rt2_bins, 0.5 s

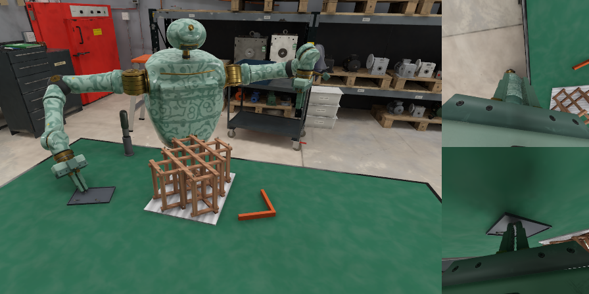R 380 -500 19, 52 32 -79, -53 85 0, 6. L 440 419 274, 0 0 -100, 56 -83 0, 26. Base. Camera 1312 -309 628, -82 33 -47, 37 93 2

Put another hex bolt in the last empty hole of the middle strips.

0 135 142 183 135 135 122 255 128 128 128 128 128 128 194 128 128 128
